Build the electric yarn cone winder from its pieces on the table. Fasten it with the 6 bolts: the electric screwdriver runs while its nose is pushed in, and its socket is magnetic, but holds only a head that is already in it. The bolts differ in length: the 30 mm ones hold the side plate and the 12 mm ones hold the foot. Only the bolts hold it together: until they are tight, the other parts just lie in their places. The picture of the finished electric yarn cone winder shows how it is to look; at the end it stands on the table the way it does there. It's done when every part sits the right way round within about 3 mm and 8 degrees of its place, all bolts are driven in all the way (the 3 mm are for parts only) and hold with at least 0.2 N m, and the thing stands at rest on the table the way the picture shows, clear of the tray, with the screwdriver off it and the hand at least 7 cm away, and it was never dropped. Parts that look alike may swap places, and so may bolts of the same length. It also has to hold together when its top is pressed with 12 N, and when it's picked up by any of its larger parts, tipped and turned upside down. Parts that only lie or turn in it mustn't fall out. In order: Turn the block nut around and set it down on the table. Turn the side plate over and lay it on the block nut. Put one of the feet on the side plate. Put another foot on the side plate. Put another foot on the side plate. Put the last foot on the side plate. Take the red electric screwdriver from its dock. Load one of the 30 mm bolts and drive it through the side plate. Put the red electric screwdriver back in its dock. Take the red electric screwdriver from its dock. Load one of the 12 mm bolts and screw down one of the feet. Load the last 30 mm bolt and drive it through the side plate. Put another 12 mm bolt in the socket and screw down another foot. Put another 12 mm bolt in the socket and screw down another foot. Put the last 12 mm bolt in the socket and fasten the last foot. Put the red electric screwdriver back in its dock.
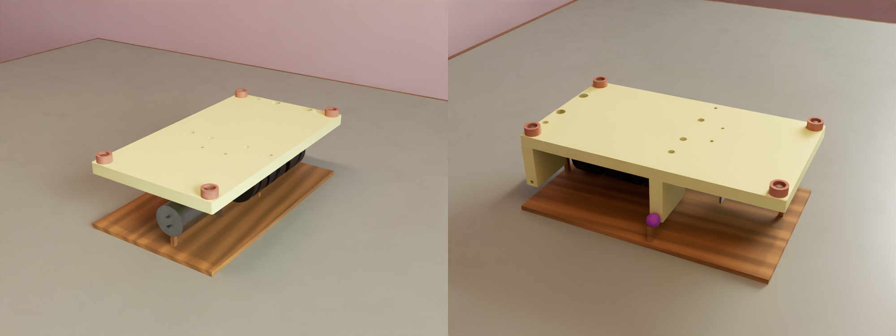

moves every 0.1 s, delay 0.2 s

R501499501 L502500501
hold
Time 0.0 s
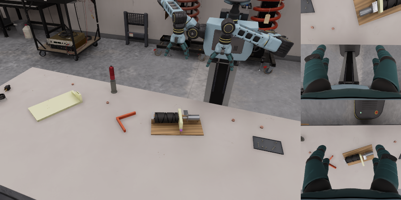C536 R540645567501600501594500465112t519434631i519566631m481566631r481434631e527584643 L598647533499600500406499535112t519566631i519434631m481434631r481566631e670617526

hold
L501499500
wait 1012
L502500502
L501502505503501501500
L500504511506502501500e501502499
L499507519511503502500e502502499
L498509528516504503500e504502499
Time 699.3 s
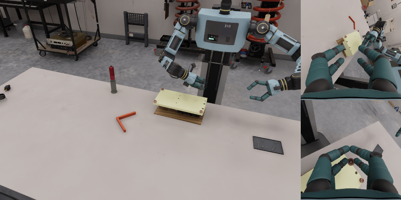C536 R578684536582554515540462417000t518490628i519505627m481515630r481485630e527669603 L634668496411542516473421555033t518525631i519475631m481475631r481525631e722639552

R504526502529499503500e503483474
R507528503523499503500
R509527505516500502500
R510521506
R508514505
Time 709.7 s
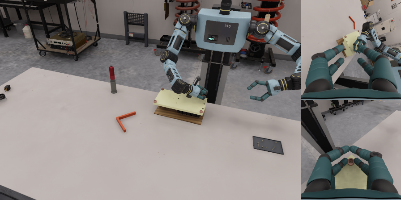C536 R586699539580546537542500409000t518490628i519505627m481515630r481485630e532666595 L634668495410542516473421555033t518525631i519475631m481475631r481525631e722639552

hold
hold
hold
hold
hold
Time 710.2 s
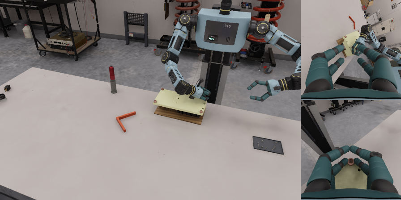C536 R589702540580546537542500409000t518490628i519505627m481515630r481485630e533668596 L634668495410542516473421555033t518525631i519475631m481475631r481525631e722639552

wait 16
R500500501
R499501501
R499502500
R499502501
R499502501
hold
Rt501500500m500490496r500510496
Rt500497501i500505502m500495498r500505498
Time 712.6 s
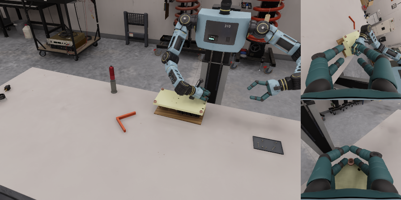C536 R589703540580546537542500409000t518490628i519505627m481515630r481485630e533667596 L634668495410542516473421555033t518525631i519475631m481475631r481525631e722639552

Rt500493502i500511503m500501500r500499500
Rt500492503i500513504m500503501r500497501
Rt500494502m500503501r500497501
Rm500503501
Rt500497500i500505501m500504500r500496500
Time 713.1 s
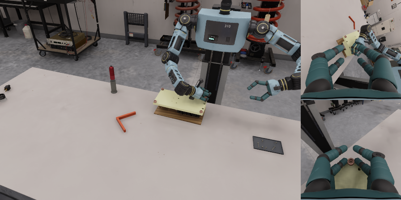C536 R589703540580546537542500409017t519483631i519516630m481517631r481483631e533667596 L634668495410542516473421555033t518525631i519475631m481475631r481525631e722639552

Rt500497500m500503500
Ri500503500
Rr500499500
Rt500497500i500504500m500503500r500497500
R499499501
R499496501t500497500i500504500m500504500r500496500
R499492501t500498500
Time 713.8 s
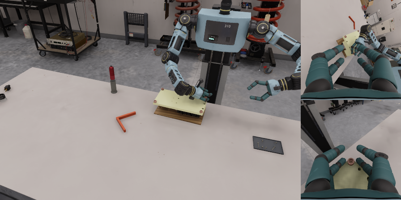C536 R589703540580546537542500409029t519478631i519522631m481522631r481478631e533667596 L634668495410542516473421555033t518525631i519475631m481475631r481525631e722639552

R499487501t500498500
R499481501
R500481501
R500486501
hold
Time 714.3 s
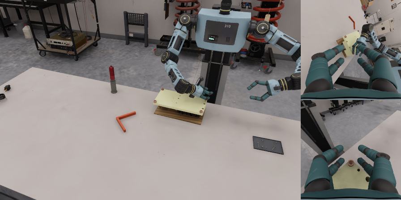C536 R588698540580547537542500409034t519475631i519525631m481525631r481475631e532667596 L634668495410542516473421555033t518525631i519475631m481475631r481525631e722639552

hold
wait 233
R499499501
R496493503500501501500
R491485505501501502500t500499500i500501500m500501500r500499500
R477481510502503506500
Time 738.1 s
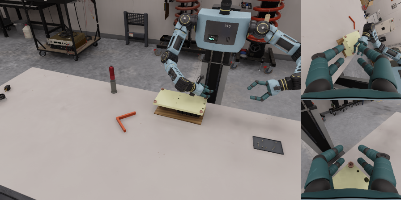C536 R588696540580547537542500409034t519475631i519525631m481525631r481475631e532667596 L634668495410542516473421555033t518525631i519475631m481475631r481525631e722639552

R461481516503504510500t500498500i500502500m500502500r500498500e468489516
R447484521504506513500
R441486524505507514500i500502500m500502500r500498500e453477525
R439488524506508515500t500499500
R439489524506508515500t500498500i500502500m500502500r500498500e459473526
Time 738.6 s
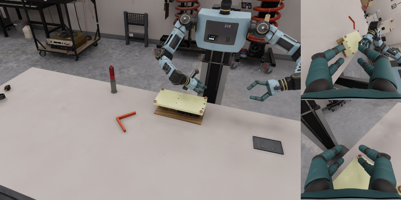C536 R573689546576556534535509407037t519473631i519527631m481527631r481473631e519663603 L634668495410542516473421555033t518525631i519475631m481475631r481525631e722639552

R439489524506508515500
R439489525505508515500i500502500m500502500r500498500e465469529
R439489526505509515500t500499500
R438489526504509516500t500498500i500502500m500502500r500498500
R438489527504510515500i500502500r500498500
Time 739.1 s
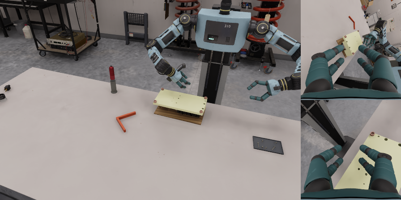C536 R549685554566569529520521404041t519471631i519529631m481529631r481471631e504652615 L634668495410542516473421555033t518525631i519475631m481475631r481525631e722639552

R438490527504510515500i500502500m500502500
R438490527504510515500t500499500i500502500m500502500r500498500e483470531
R437490526503511515500t500498500i500502500m500502500r500498500
R437490525503511515500i500502500m500502500r500498500
R438491525502511515500t500498500i500502500m500502500r500498500
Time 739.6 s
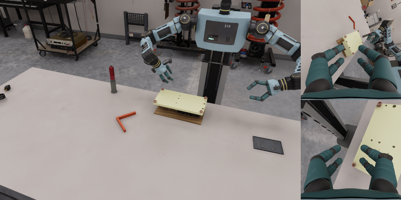C536 R524682564555580524501528404046t519469631i519531631m481531631r481469631e496640628 L633668496410542516473421555033t518525631i519475631m481475631r481525631e722639552

R438490526502512515500i500502500m500502500r500498500
R438489526501512514500t500498500i500502500m500502500r500498500
R438489526501512514500i500502500m500502500r500498500 L501499501
R438488526501512514500t500498500i500502500m500502500r500498500
R439488525501512514500m500502500r500498500
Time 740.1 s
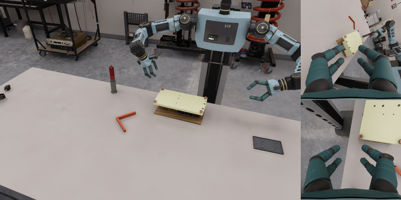C536 R499678574542589517480528406050t519467631i519533631m481533631r481467631e493629639 L633668496410542516473421555033t518525631i519475631m481475631r481525631e722639552

R440488525500513514500t500498500i500502500m500502500r500498500
R440489524500513514500i500502500m500502500r500498500
R440489523499513514500t500498500i500502500m500502500r500498500
R439490523499513514500i500502500m500502500r500498500
R439490524498513514500t500498500i500502500m500502500r500498500
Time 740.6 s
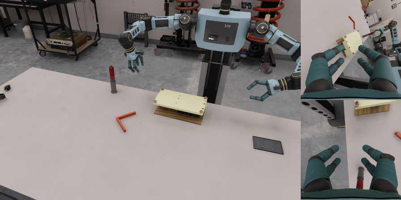C536 R474674583528595511459522412055t519464631i519535631m481535631r481465631e493621646 L633668496411542516473421555033t518525631i519475631m481475631r481525631e722639552

R439490524498514513500i500502500m500502500
R440491525497514513500t500498500i500502500m500502500r500498500
R441492526497514513500
R441493526496514513500i500502500m500502500r500498500
R446502523497512512500t500499500
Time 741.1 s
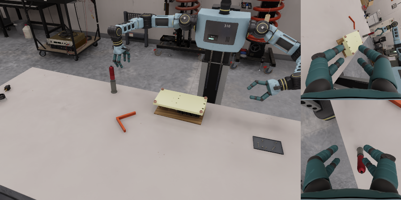C536 R449670592513599504440511421059t519462631i519538631m481538631r481462631e493619648 L633668496411542516473421555033t518525631i519475631m481475631r481525631e722639552

R455514519497510510500
R470528513498507507500
R483538508499504505500
R493543504
R499544501
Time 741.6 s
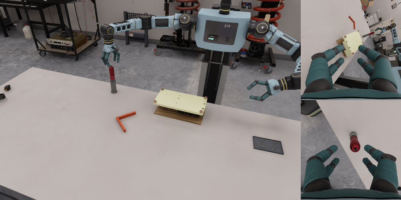C536 R432676599502600499429501429061t519461631i519539631m481539631r481461631e493621646 L633668496411542516473421555033t518525631i519475631m481475631r481525631e722639552

R501541500
R501537500
R501530501
R501521501
R502513501
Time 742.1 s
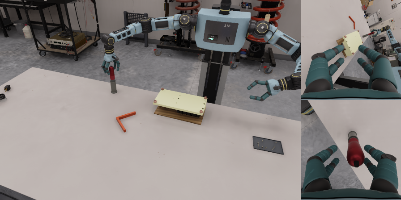C536 R431692599501600499429500430061t519461631i519539631m481539631r481461631e493626644 L633668496411542516473421555033t518525631i519475631m481475631r481525631e722639552

hold
hold
hold
R501499500
hold
hold
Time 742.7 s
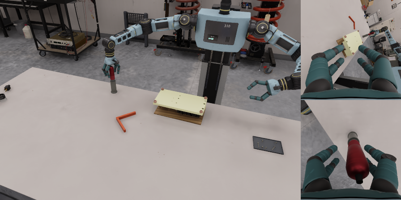C536 R431695599501600499429500430061t519461631i519539631m481539631r481461631e493627643 L633668496411542516473421555033t518525631i519475631m481475631r481525631e722639552

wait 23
R501500499
R502500497
R503501494
R503502492
R503504491
R503505492
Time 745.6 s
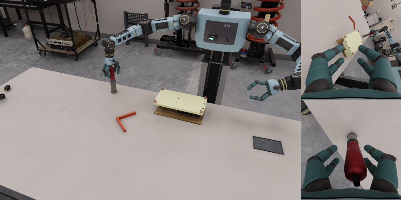C536 R431696597501600499429500430061t519461631i519539631m481539631r481461631e493628642 L633668496411542516473421555033t518525631i519475631m481475631r481525631e722639552

R503505494
R502504497
hold
R501501501
hold
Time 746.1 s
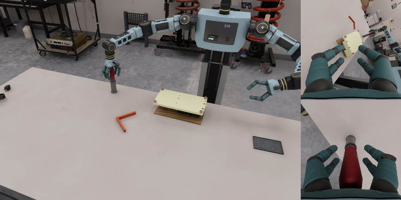C536 R432698595501600499429500430061t519461631i519539631m481539631r481461631e493630640 L633668496411542516473421555033t518525631i519475631m481475631r481525631e722639552

Rt500505500i500495500m500495500r500505500
hold
Rt500505500i500495500r500505500
Rt500505500i500495500m500495500r500505500
Rt500505500i500495500m500495500r500505500
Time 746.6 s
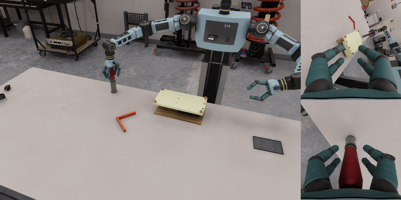C536 R432698595500600499429500430053t519466631i519535631m481535631r481465631e493630640 L633668496411542516473421555033t518525631i519475631m481475631r481525631e722639552

Ri500495500m500495500r500505500
Rt500504499i500494499m500494499r500506499
Rt500509498i500487497m500487497r500513497
Rt500511497i500484496m500484496r500516496
Rt500514496i500480494m500480494r500520494
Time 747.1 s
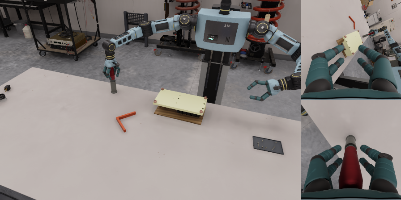C536 R432698595500600499429500430038t519473631i519527630m481527631r481473630e493630640 L633668496411542516473421555033t518525631i519475631m481475631r481525631e722639552

Rt500512497i500482495m500482495r500518495
Rt500510498i500486496m500486496r500514496
Rt500507499i500489497m500488497r500513496
Rt500504500i500492498m500491498r500510497
Rt500505499i500490496m500489496r500513495
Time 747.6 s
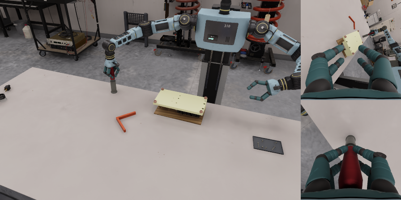C536 R432698595500600499429500430009t519487628i519511627m481512628r481486628e493630640 L633668496411542516473421555033t518525631i519475631m481475631r481525631e722639552

hold
hold
Rt500505498
hold
hold
hold
hold
hold
hold
hold
hold
hold
hold
hold
hold
hold
Rm500488494
hold
hold
Rm500489495
hold
hold
hold
hold
hold
Rr500514494
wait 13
Rm501489495
Rm501489495
Rm501489495r501514494
Rm501489495r501514494
Rm501489495r501514494
Ri501490495m501489495r501514494
Ri501490495m501489495r501514494
Rm501489495r501514494
Ri501490496m501489495r501514494
Ri501490496m501489495r501514494
Ri501490496m501489495r501514494
Rm501489495r501514494
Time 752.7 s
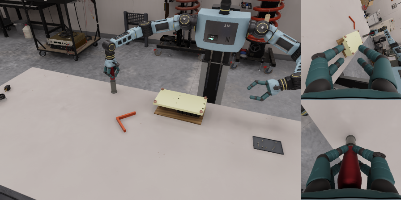C536 R432698595500600499429500430008t519487628i519511628m481512628r481487628e493630640 L633668496411542516473421555033t518525631i519475631m481475631r481525631e722639552

Rm501489495r501514494
Ri501490495m501489495r501514494
Ri501490495m501489495r501514494
Ri501490495m501489495r501514494
Ri501490496m501489496r501514494
Ri501490496m501489495r501514494
Ri501490496m501489495r501514494
Ri501490495m501489495r501514494 Lt500501500i500499500m500499500r500501500
Ri501490495m501489495r501514494 Lt500507502i500493502m500493502r500507502
Ri501490495m501489495r501514494 Lt500520503i500479503m500479503r500521503
Ri501490496m501489495r501514494 Lt500531502i500470502m500467501r500530502
Ri501490496m501489495r501514494 Lt500531499i500469499m500468499r500531499
Ri501490496m501489495r501514494 Lt500522497i500474497m500475497r500526497
Ri501490495m501489495r501514494 Lt500513497r500516497
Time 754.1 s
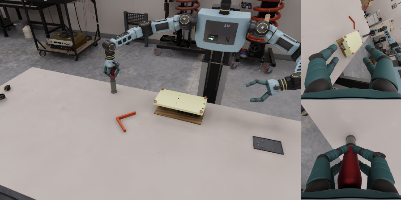C536 R432698595500600499429500430008t519487628i519511628m481512628r481487628e493630640 L633668496411542516473421555087t518553634i519450634m481448634r481550634e722639552

Ri501490495m501489495r501514494
Ri501490495m501489495r501514494
Ri501490496m501489495r501514494
Ri501490496m501489495r501514494
Ri501490496m501489495r501514494
Ri501490496m501489496r501514494
Ri501490496m501489496r501514494
Ri501490496m501489496r501514494
Rt499504499i501490496m501489495r501514494
Ri501490496m501489495r501514494
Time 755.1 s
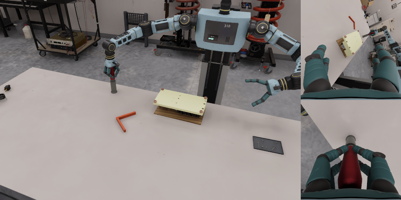C536 R432698595500600499429500430008t519487628i519511628m481512628r481487628e493630640 L633668496411542516473421555112t518566631i519434631m481434631r481566631e722639552

Ri501490496m501489495r501514494
Ri501490495m501489495r501514494
Rt500505498i501490495m501489495r501514494
Ri501490495m501489495r501514494
Ri501490496m501489495r501514494
Ri501490496m501489495r501514494
Ri501490496m501489495r501514494
Ri501490495m501489495r501514494
Ri501490495m501489495r501514494
Ri501490495m501489495r501514494
Ri501490496m501489495r501514494
Ri501490496m501489495r501514494
Ri501490496m501489495r501514494
Ri501490496m501489495r501514494
Ri501490495m501489495r501514494
Ri501490495m501489495r501514494
Ri501490495m501489495r501514494
Ri501490496m501489495r501514494
Ri501490496m501489495r501514494
Ri501490496m501489495r501514494
Ri501490496m501489495r501514494
Ri501490495m501489495r501514494
Ri501490495m501489495r501514494
Ri501490495m501489495r501514494
Ri501490496m501489495r501514494
Ri501490496m501489495r501514494
Ri501490496m501489495r501514494
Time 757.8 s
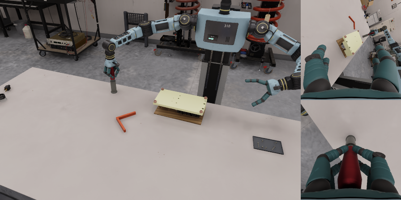C536 R432698595500600499429500430007t519487628i519511628m481512628r481487628e493630640 L633668496411542516473421555112t518566631i519434631m481434631r481566631e722639552

Ri501490496m501489495r501514494
Ri501490496m501489495r501514494
Ri501490495m501489495r501514494
Ri501490495m501489495r501514494
Ri501490495m501489495r501514494
Ri501490496m501489495r501514494
Ri501490496m501489495r501514494
Ri501490496m501489495r501514494
Ri501490496m501489495r501514494
Ri501490495m501489495r501514494
Ri501490495m501489495r501514494
Ri501490495m501489495r501514494
Ri501490496m501489495r501514494
Ri501490496m501489495r501514494
Ri501490496m501489495r501514494
Ri501490496m501489495r501514494
Ri501490495m501489495r501514494
Ri501490495m501489495r501514494
Ri501490495m501489495r501514494
R501497501i501490496m501489495r501514494
R501492501i501491496m501489495r501514494
R501482501i501491496m501489495r501514494
R502470501i501490496m501489495r501514494
R503457501i501490496m501489495r501514494
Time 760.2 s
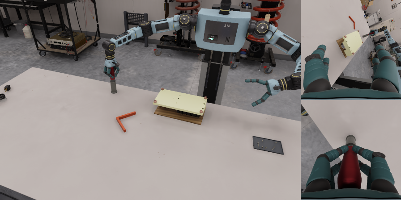C536 R432697595501600499429500430008t519487628i519511628m481512628r481487628e493630641 L633668496411542516473421555112t518566631i519434631m481434631r481566631e722639552

R504448501i501490495m501489495r501514494
R504441501i501490495m501489495r501514494
R502436501i501490495m501489495r501514494
R501440502i501490496m501489495r501514494
R501449502i501490496m501489495r501514494
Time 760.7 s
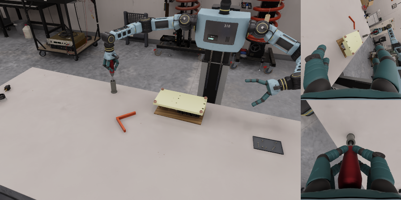C536 R432680595500600499429499430007t519487628i519511628m481512628r481487628e492623644 L633668496411542516473421555112t518566631i519434631m481434631r481566631e722639552

R501464501i501490496m501489495r501514494
R502479501i501490495m501489495r501513494
Ri501490495m501489495r501513494
Ri501490495m501489495r501513494
Ri501490495m501489495r501513494
